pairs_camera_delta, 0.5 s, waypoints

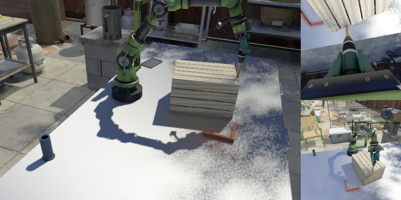R 428 -232 1204, 38 85 36, 33 -49 80, 39. Camera 745, 3 -86 -51

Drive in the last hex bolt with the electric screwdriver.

position x=+1 y=-6 z=-4 rotation rx=-0.2 ry=-0.4 rz=+0.9 grip=-39
